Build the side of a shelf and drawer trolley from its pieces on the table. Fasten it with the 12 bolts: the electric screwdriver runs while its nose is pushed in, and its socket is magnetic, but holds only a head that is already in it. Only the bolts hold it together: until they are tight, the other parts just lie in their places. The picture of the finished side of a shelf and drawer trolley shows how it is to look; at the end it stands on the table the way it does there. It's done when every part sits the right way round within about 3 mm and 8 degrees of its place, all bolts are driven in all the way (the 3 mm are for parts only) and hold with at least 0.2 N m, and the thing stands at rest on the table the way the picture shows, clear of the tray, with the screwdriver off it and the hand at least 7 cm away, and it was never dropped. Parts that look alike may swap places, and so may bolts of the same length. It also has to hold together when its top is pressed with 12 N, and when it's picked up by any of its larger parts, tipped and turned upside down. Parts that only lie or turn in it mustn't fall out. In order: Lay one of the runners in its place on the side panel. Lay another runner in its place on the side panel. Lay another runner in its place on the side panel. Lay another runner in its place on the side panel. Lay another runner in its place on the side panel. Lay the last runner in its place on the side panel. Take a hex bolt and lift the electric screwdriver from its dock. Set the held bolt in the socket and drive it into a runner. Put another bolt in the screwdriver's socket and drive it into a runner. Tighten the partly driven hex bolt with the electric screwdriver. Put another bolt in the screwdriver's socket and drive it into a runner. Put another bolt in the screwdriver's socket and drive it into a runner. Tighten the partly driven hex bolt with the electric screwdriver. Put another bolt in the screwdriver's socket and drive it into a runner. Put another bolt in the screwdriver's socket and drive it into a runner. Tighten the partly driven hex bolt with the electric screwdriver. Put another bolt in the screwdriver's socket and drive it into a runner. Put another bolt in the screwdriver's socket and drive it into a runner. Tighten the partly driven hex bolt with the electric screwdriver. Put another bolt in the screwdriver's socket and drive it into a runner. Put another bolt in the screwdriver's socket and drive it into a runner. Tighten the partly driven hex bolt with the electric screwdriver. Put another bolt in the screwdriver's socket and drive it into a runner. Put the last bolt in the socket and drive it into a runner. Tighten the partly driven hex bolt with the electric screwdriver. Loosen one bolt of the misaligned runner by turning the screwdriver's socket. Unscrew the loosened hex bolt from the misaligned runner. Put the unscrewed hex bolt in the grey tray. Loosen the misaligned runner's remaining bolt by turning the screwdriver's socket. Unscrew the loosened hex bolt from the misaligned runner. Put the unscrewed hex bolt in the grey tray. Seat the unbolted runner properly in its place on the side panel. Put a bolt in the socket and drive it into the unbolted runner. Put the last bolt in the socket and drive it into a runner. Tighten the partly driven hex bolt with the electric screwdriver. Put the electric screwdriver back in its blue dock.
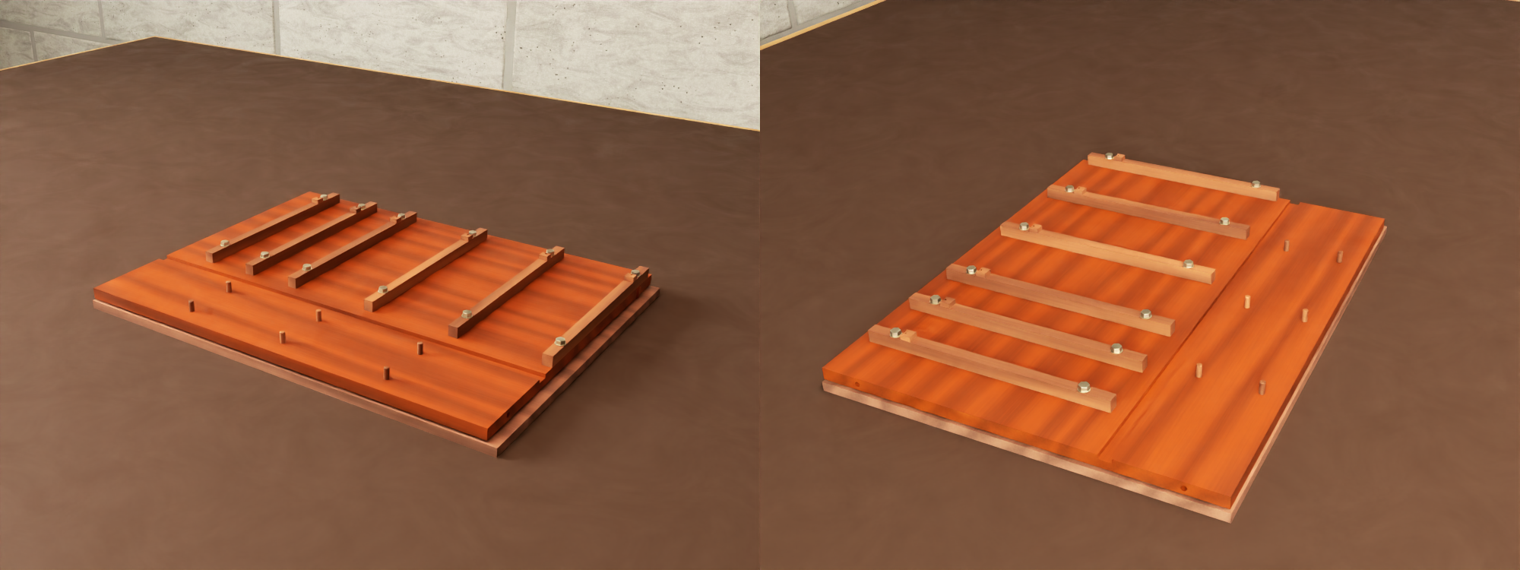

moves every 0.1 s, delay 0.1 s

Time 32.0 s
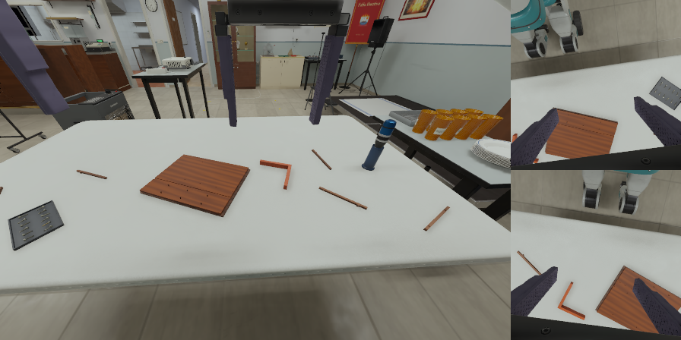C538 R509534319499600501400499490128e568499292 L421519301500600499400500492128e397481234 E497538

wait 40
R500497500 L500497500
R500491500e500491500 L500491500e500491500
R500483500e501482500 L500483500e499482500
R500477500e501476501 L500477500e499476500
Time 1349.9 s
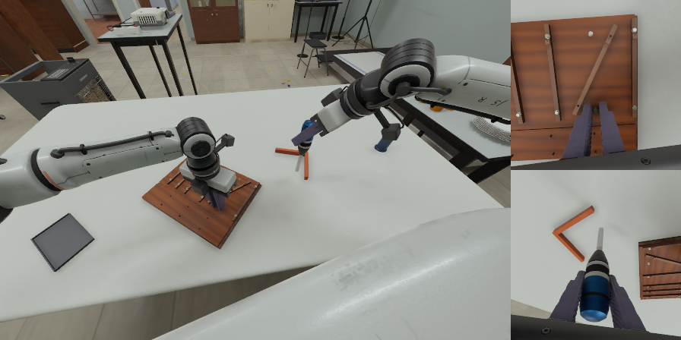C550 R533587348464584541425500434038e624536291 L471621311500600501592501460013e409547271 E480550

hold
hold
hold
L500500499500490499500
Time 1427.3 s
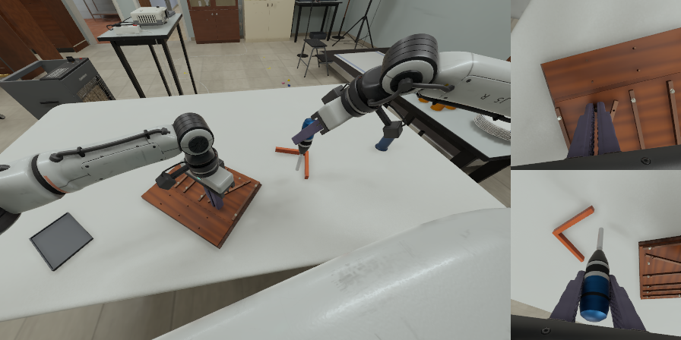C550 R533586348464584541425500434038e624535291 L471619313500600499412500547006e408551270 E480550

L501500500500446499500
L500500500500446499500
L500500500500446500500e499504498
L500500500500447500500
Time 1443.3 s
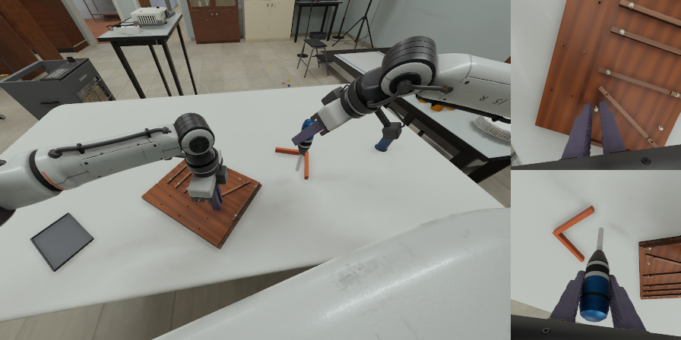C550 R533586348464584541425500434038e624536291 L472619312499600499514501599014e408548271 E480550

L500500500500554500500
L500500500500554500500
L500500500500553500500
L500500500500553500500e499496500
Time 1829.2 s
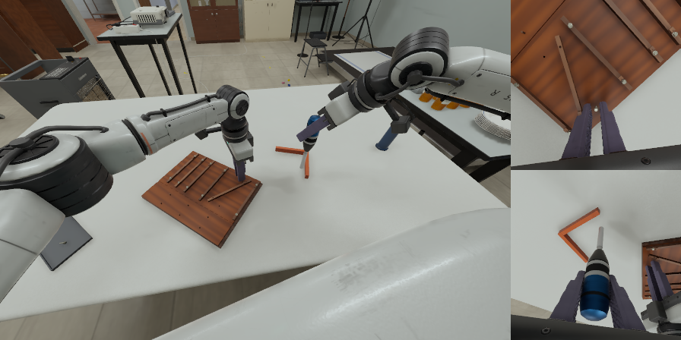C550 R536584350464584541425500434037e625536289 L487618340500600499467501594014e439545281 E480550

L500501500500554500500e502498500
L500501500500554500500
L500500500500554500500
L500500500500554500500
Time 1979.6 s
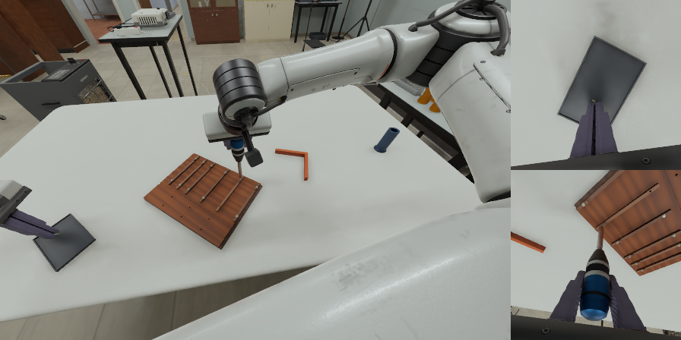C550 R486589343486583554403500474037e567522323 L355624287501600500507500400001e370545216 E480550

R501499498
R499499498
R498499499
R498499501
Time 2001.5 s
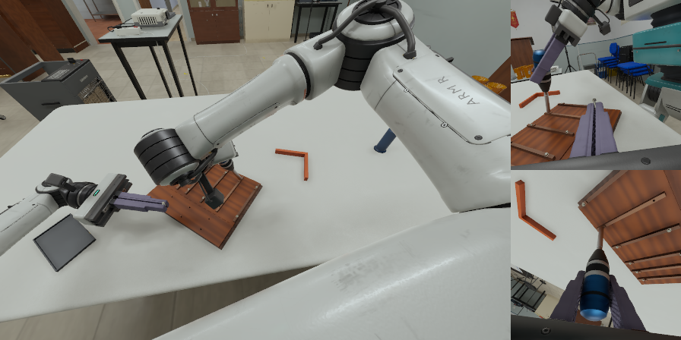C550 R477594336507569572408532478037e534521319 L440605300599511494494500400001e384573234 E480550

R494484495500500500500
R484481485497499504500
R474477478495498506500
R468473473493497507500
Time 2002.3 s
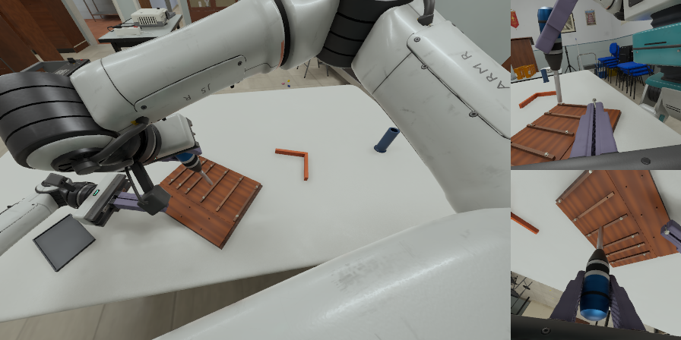C550 R459576320496577564406519471037e525511312 L440604300599511494494500400001e384573234 E480550

R467472473493497508500
R470477476494497508500
R478489483495498506500
R488505491
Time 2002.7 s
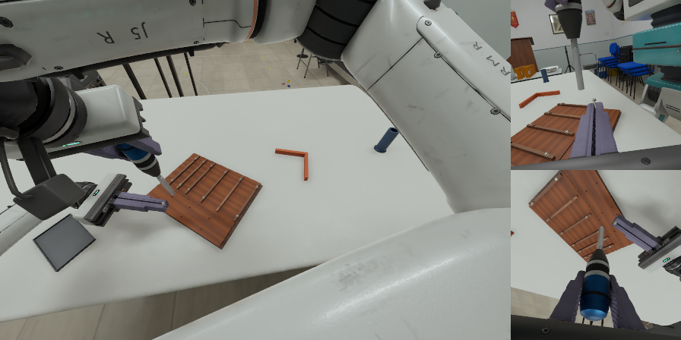C550 R444564308484582555406504466037e520507307 L440604300599511494494500400001e384573234 E480550

R495511497499499501500
R499506499500499501500
hold
hold
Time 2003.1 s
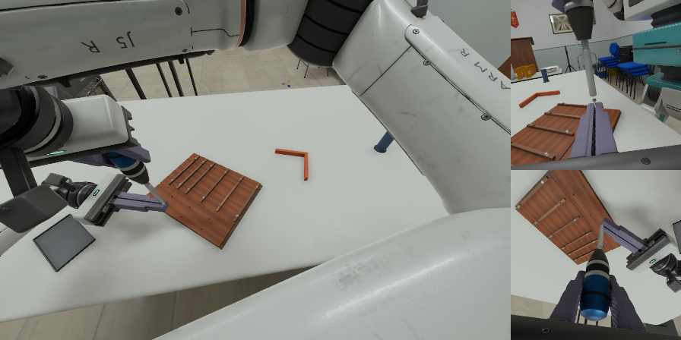C550 R441567305481583553407501464037e518509306 L440604300599511494494500400001e384573234 E480550

hold
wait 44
R500500499
hold
R500501499
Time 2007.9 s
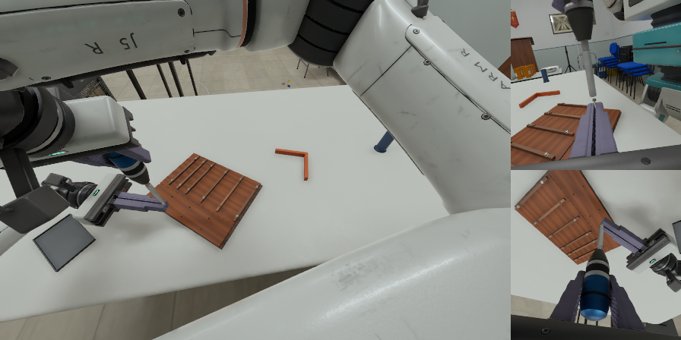C550 R441567305481583553407501465037e518509307 L440604300599511494494500400001e384573234 E480550

R500502499
R500502499500498500500
R500501499500496500500
R500501499500493500500
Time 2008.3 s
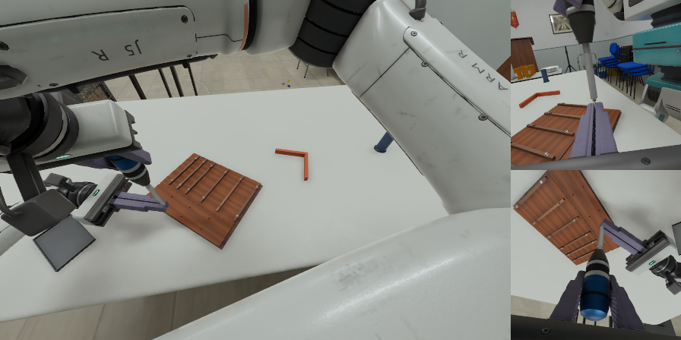C550 R441568305479583552407501462037e518509307 L440604300599511494494500400001e384573234 E480550

R499501499500490500500
R499501499500488500500 L500499500
R499500499500487500500
R498500499500487499500
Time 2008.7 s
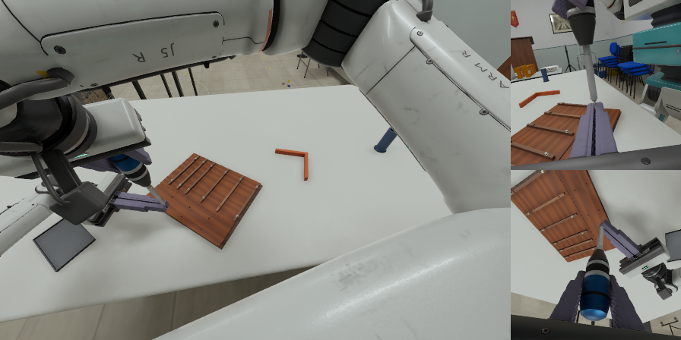C550 R440569305471582548415500448037e522510310 L440604300599512494494500400001e384573234 E480550

R498501498500487499500
R499501498500487500500
R499500498500487500500
R499500498499487499500
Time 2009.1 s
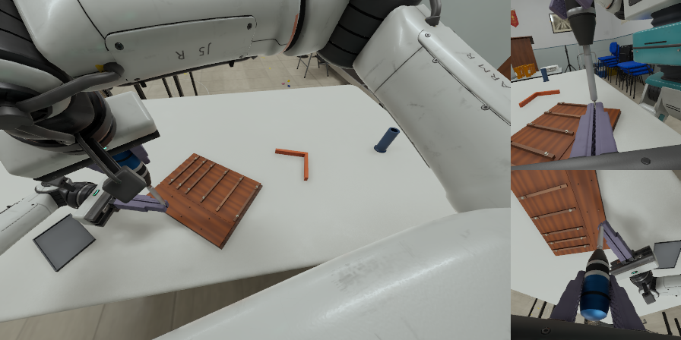C550 R440569305462582542427501432037e528512313 L440605300599512494494500400001e384573234 E480550

R499501498499487499500
R499501498500486500500
R499500498500486500500
R499500498499487499500
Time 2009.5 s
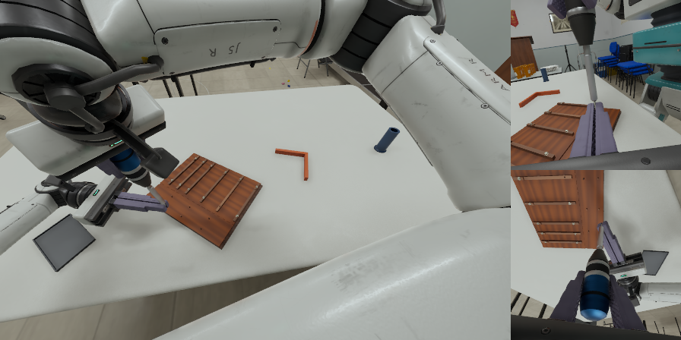C550 R439569304454582533443501418037e533514317 L440604300599512494494500400001e384573234 E480550

R499500498500489499500
R500500499500494500500
R500500499500498500500
hold
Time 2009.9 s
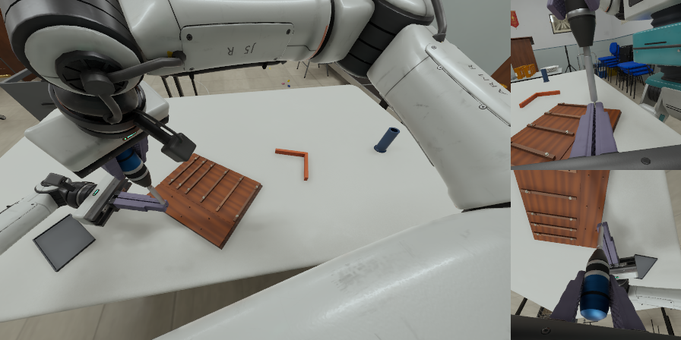C550 R439569304450582526454501411037e537517319 L440604300599512494494500400001e384573234 E480550

R500499500
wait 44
L500500500500500500515
L500500500500500500510
hold
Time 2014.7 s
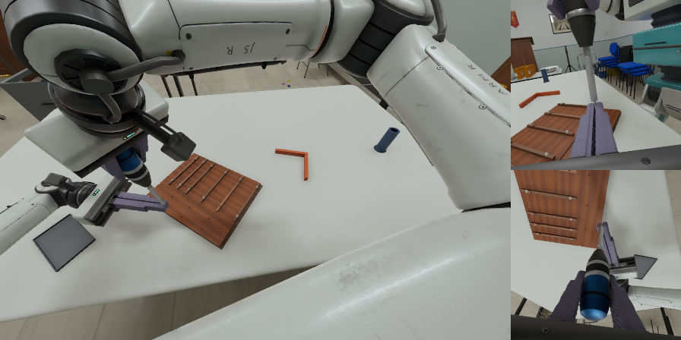C550 R439569304450583526454501411037e537517319 L440604300599512494494500400001e384573234 E480550

hold
hold
hold
R502498500 L498500500
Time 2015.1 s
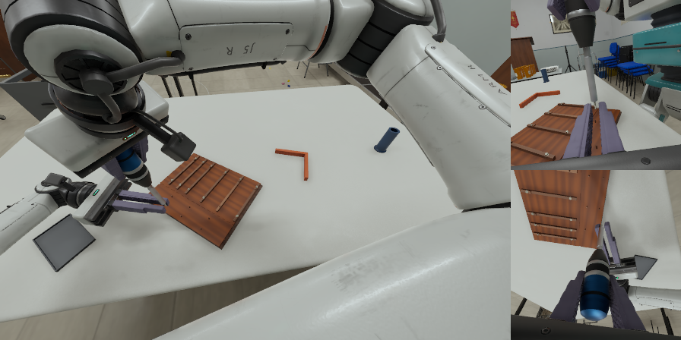C550 R439569304450583526454501411037e537517319 L440604300599512494494500400011e384573234 E480550

R509497500500501500500 L492499500
R516498501500503500500 L483498500500500502500
R521503505500508500500 L475497498501499506500
R525508509500512500500 L470497495502497510500
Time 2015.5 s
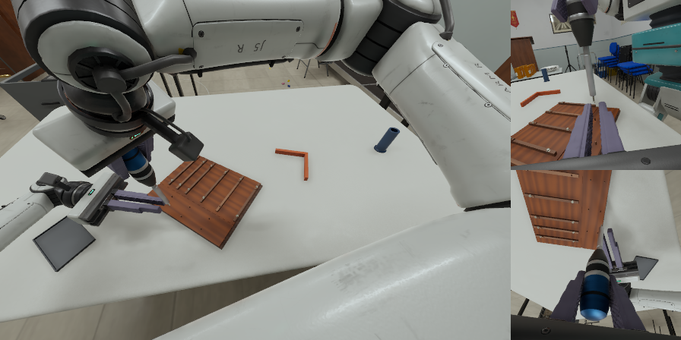C550 R442568304451583527452501412037e540516319 L436604300599513494494500400011e384572234 E480550

R527511511500515500500 L471497491502497514500
R529513513500516499500 L474497489502497516500
R530514512499517499500 L475497489502496517500
R529514512499517500500 L475497490502496517500
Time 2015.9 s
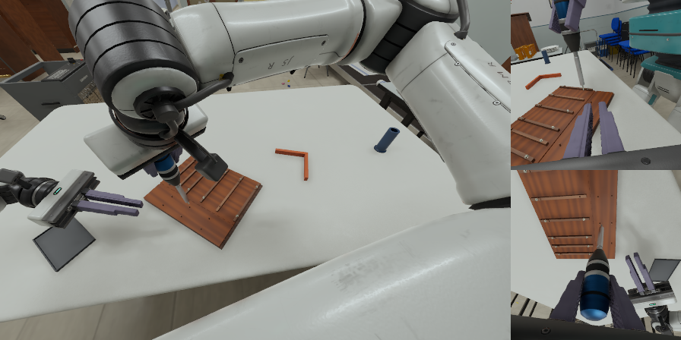C550 R454573309458583537435501424037e546517321 L423602297595532499498502400011e377564226 E480550

R528514513500516500500 L475497490502496517500
R526514513500515499500 L475497490502496517500e490478478
R521516509500513499500 L474496489501497516500
R516516505500509500500 L474496489501497516500
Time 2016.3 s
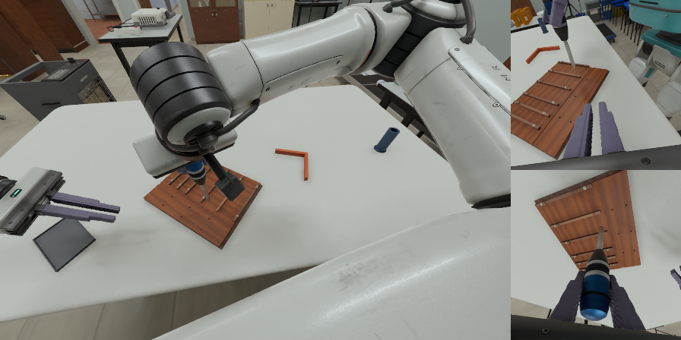C550 R466580315468583546418500443037e550518322 L412600292583556506504505400011e372555215 E480550

R509516503500505500500 L476497491502497515500
R503514501 L480496493502497512500
R500507499 L485497494501498509500
R500501499 L491498496500499506500
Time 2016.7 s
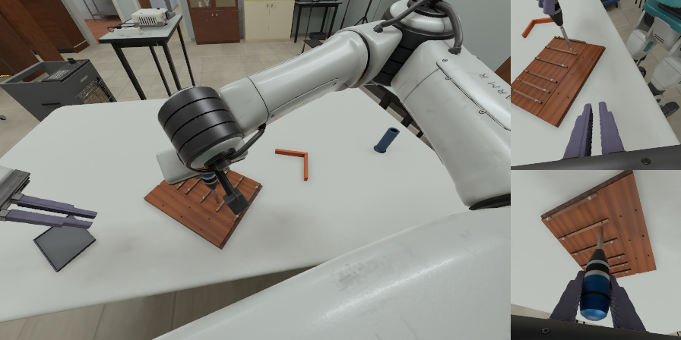C550 R470588316472583549413500451037e550522323 L402598287568572511508508401011e370549206 E480550

L496499498
hold
hold
L501500500
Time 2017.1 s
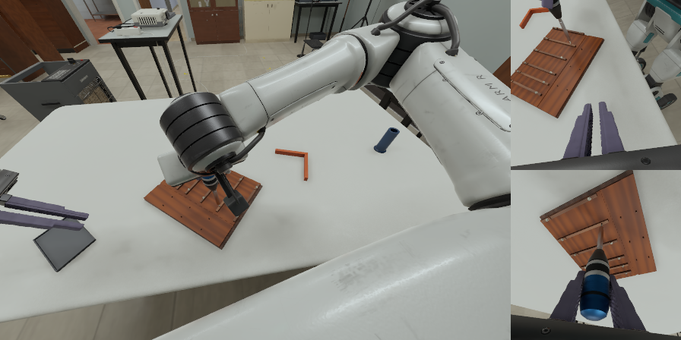C550 R470588316472583549413500450037e550522323 L399598286564576512508508401011e370548205 E480550

hold
hold
hold
hold
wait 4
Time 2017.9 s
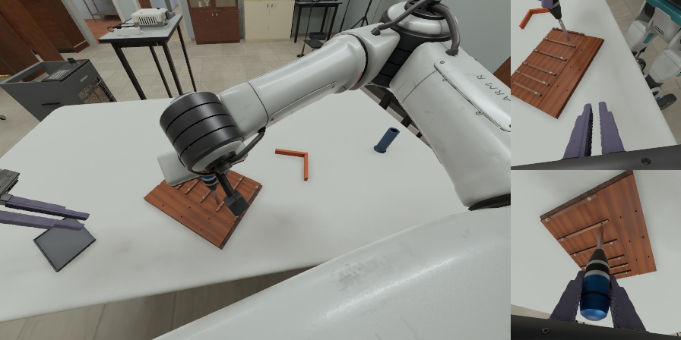C550 R470588316472583549413500450037e550522323 L399598286564576512508508401011e370548205 E480550

hold
hold
hold
hold
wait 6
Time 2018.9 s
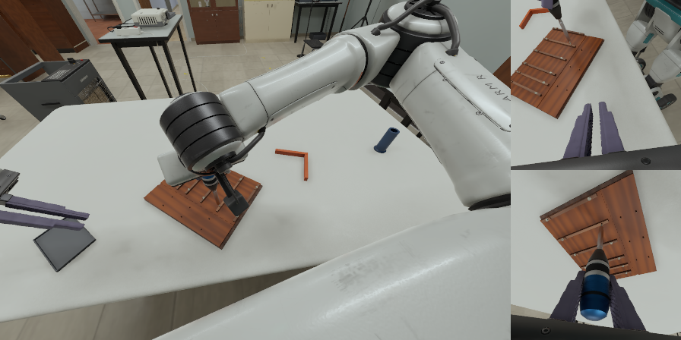C550 R470588316472583549413500450037e550522323 L399598286564576512508508401011e370548205 E480550

hold
hold
hold
hold
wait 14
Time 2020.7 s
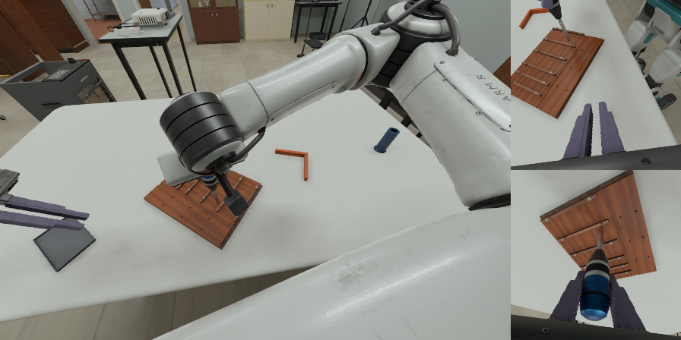C550 R470588316472583549413500450037e550522323 L399598286564576512508508401011e370548205 E480550

hold
hold
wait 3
R500501500
R500502500
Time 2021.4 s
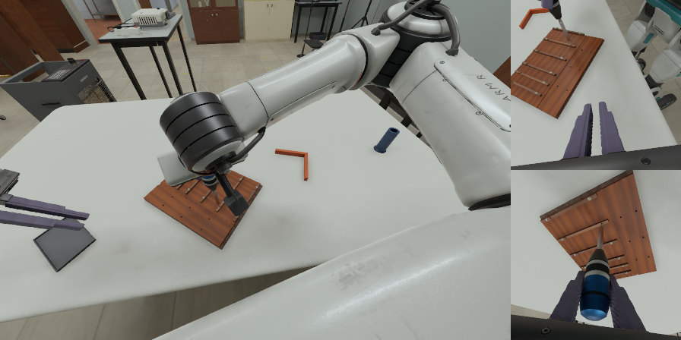C550 R470588316472583549413500450037e550522323 L399598286564576512508508401011e370548205 E480550

R501502500
R502502500
R501501499
R500499498
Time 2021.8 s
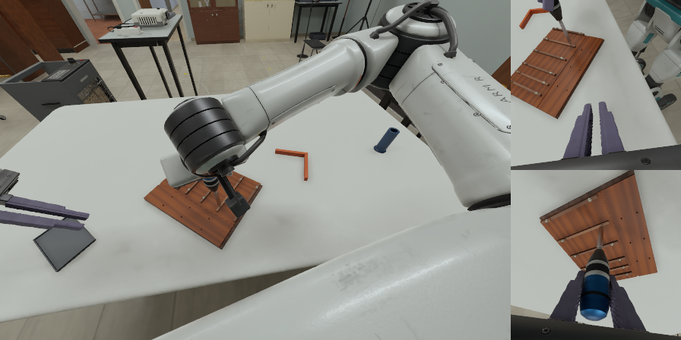C550 R471590316472583549413500450037e551523323 L399598286564576512508508401011e370548205 E480550

R498500499
R498500501
R500500502
R502499502
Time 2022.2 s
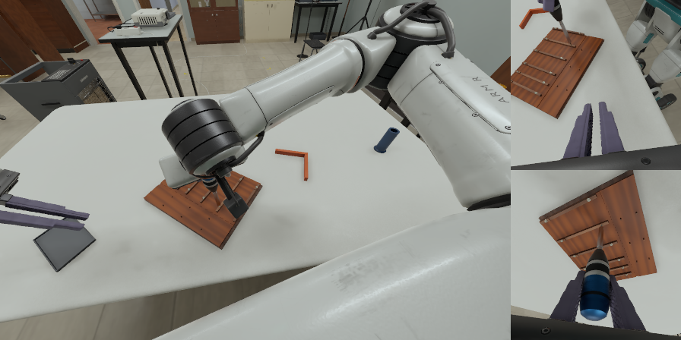C550 R470590316473583549413501450037e550523323 L399598286564576512508508401011e370548205 E480550

hold
R500499499
hold
R500500499
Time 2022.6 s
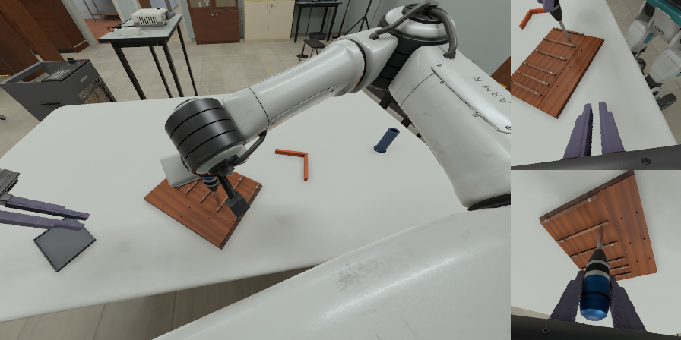C550 R471590316472583549413500450037e551523323 L399598286564576512508508401011e370548205 E480550

hold
hold
R500499500
hold
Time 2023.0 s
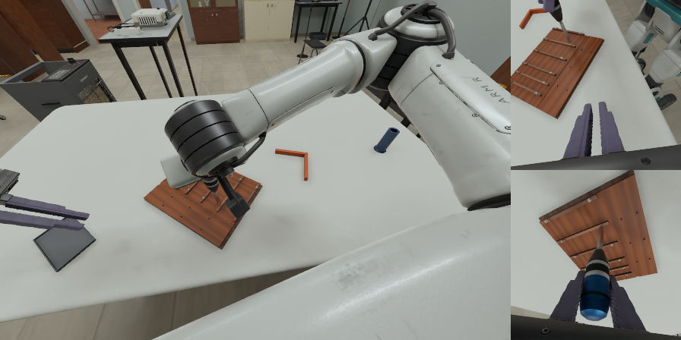C550 R471590316472583549413500450037e550523323 L399598286564576512508508401011e370548205 E480550

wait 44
R500501499
R500503499
R500503498
R499502498
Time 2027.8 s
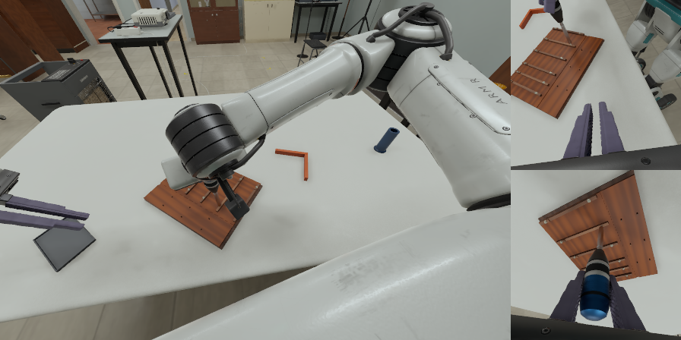C550 R471591316472583549413500450037e550524323 L399598286564576512508508401011e370548205 E480550

R499501500
R500500502
R502499501
R502499500
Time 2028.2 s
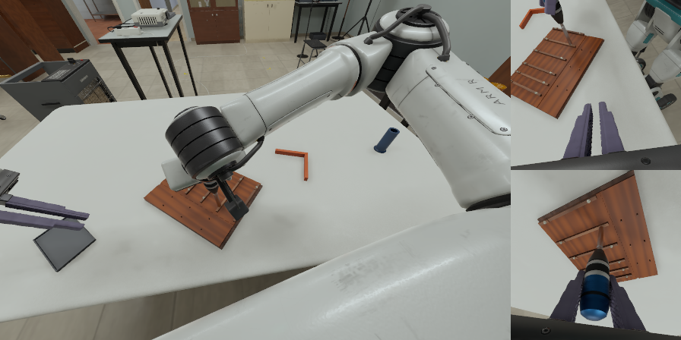C550 R470592316473583549413500450037e550524323 L399598286564576512508508401011e370548205 E480550

R501499498
R500499498
R498499500
R498500502
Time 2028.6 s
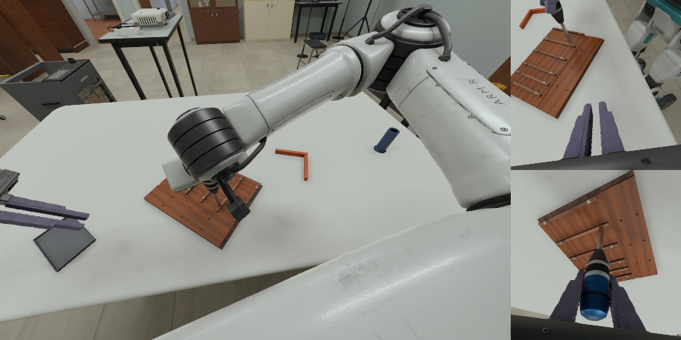C550 R471592316472583549413500450037e550524323 L399598286564576512508508401011e370548205 E480550

R500500502
R502500501
R503500499
R502500498
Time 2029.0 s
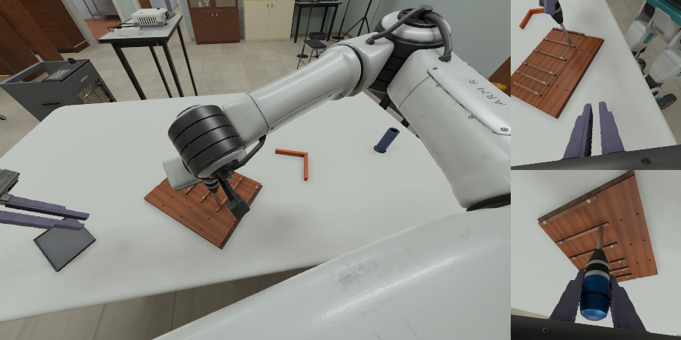C550 R471592317472583548413500450037e551524323 L399598286564576512508508401011e370548205 E480550

R500500499
R499500500
hold
hold
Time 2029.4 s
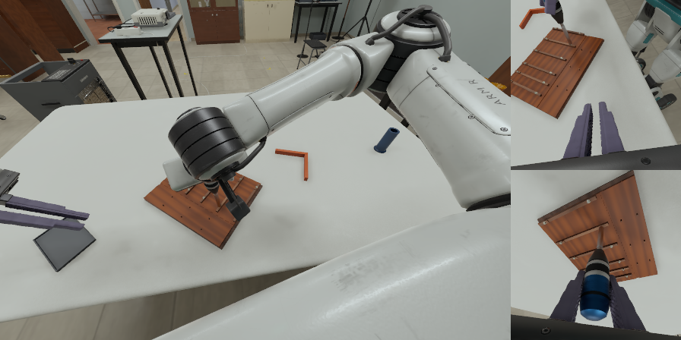C550 R471592316472583549413500450037e550524323 L399598286564576512508508401011e370548205 E480550

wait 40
R500502500
R500504500
R500506500
R500506500
R500506500
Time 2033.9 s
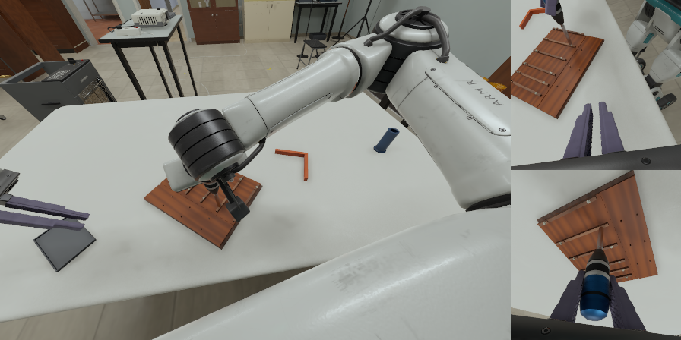C550 R471593316472583549413500450037e550525324 L399598286564576512508508401011e370548205 E480550

hold
hold
hold
hold
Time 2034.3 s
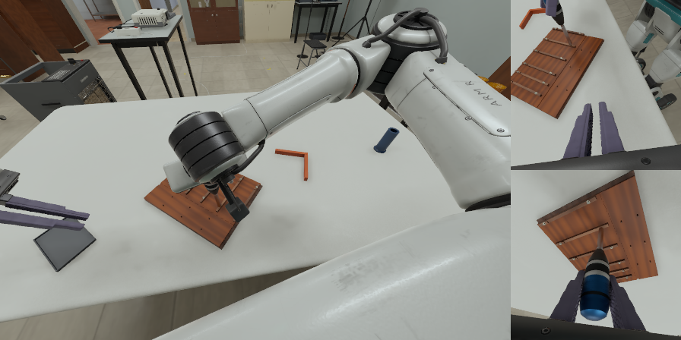C550 R470593316472583549413500450037e550525324 L399598286564576512508508401011e370548205 E480550

hold
hold
hold
hold
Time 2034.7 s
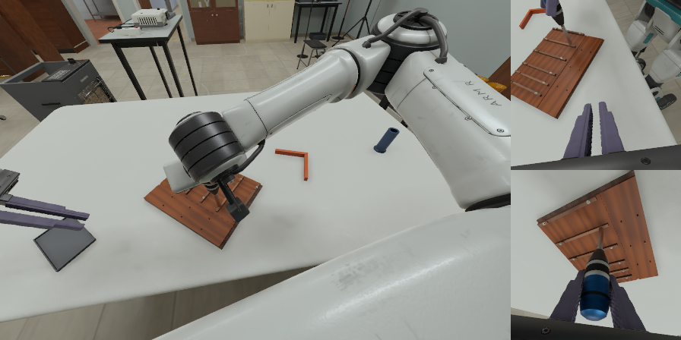C550 R470593316472583549413500450037e550525324 L399598286564576512508508401011e370548205 E480550

R501505500
hold
hold
hold
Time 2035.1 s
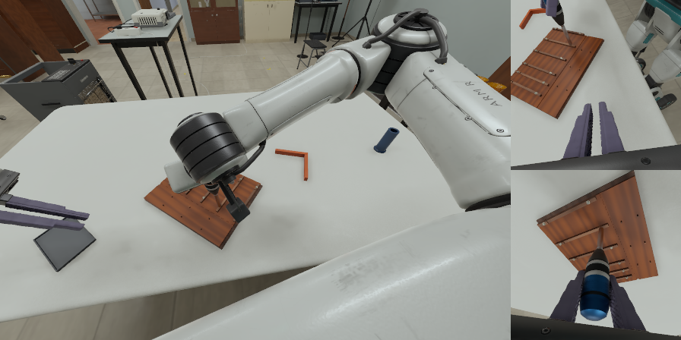C550 R471593316472583549413500450037e550525324 L399598286564576512508508401011e370548205 E480550

hold
hold
R500505500
hold
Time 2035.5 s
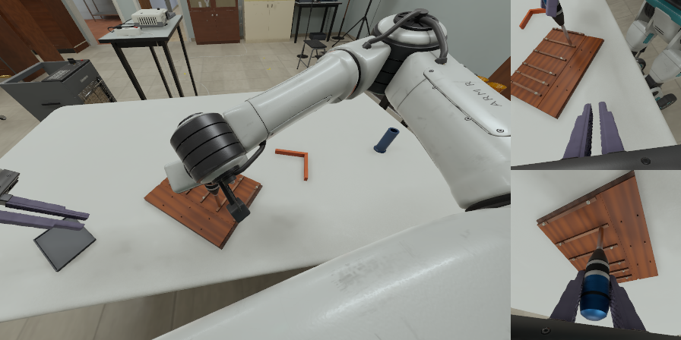C550 R471593316472583549413500450037e550525324 L399598286564576512508508401011e370548205 E480550

hold
hold
hold
hold
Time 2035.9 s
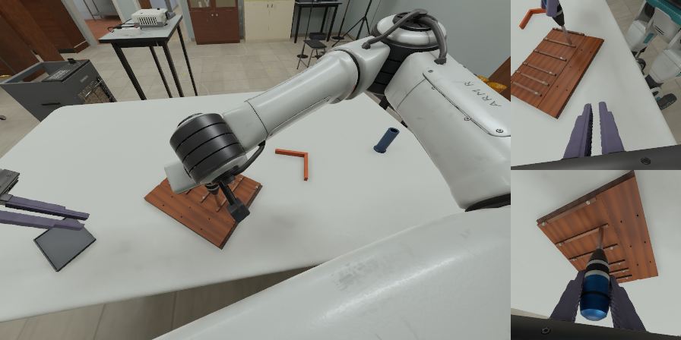C550 R471594316472583549413500450037e550525324 L399598286564576512508508401011e370548205 E480550

hold
hold
hold
R500505500
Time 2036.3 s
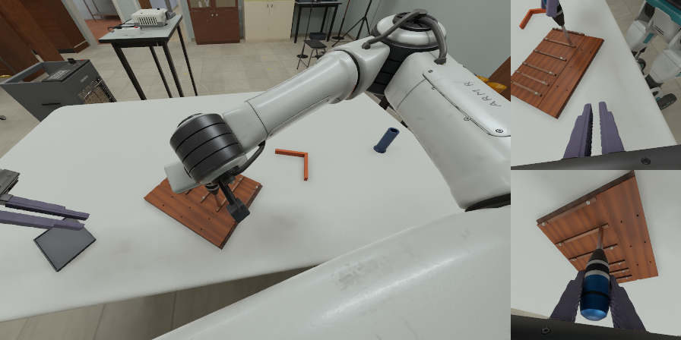C550 R471594316472583549413500450037e550525324 L399598286564576512508508401011e370548205 E480550

hold
hold
hold
hold
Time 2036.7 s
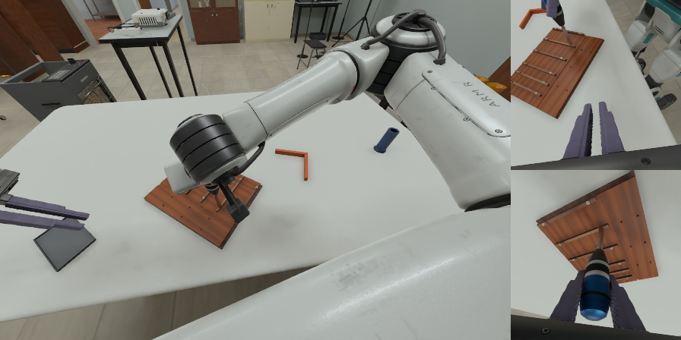C550 R470594316472583549413500450037e550525324 L399598286564576512508508401011e370548205 E480550

hold
R501505500
hold
R501505500
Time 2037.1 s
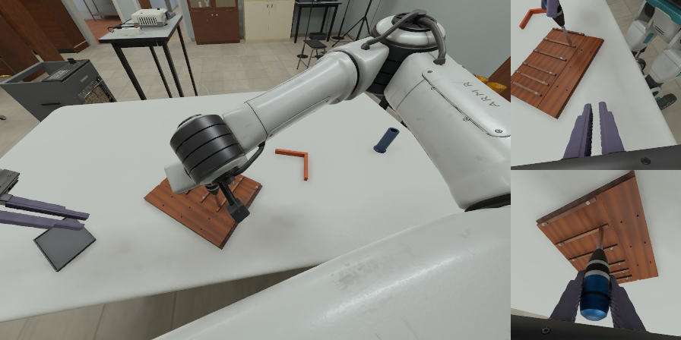C550 R471594316472583549413500450037e550525324 L399598286564576512508508401011e370548205 E480550

hold
hold
hold
hold
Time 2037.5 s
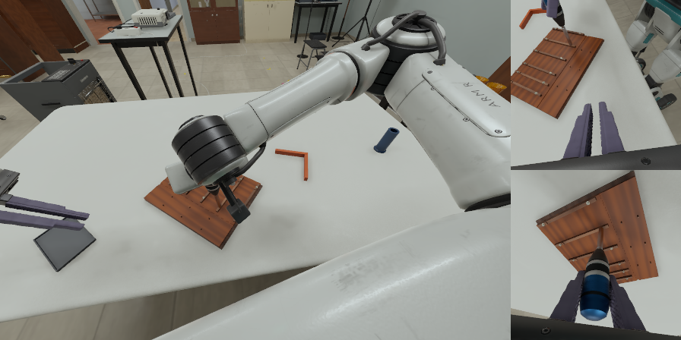C550 R471594316472583549413500450037e550525324 L399598286564576512508508401011e370548205 E480550

hold
hold
hold
hold
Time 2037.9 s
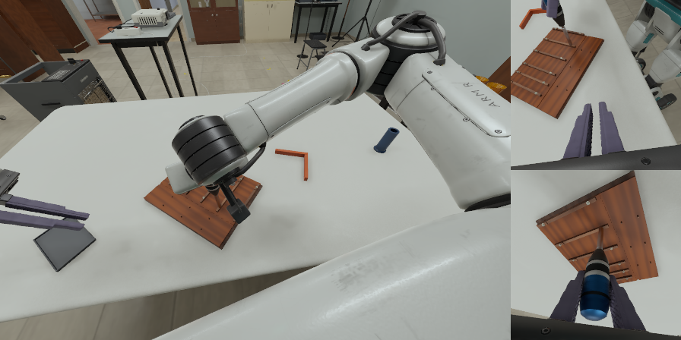C550 R471594316472583549413500450037e550526324 L399598286564576512508508401011e370548205 E480550

hold
hold
hold
hold
